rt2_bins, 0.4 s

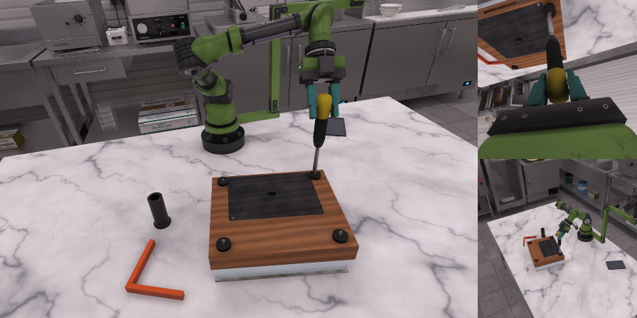R 412 181 293, 58 -13 -81, 21 98 0, 39. Camera 941 -127 592, -80 16 -58, 23 97 -5

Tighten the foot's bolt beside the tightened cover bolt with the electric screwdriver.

0 128 129 127 128 128 128 177
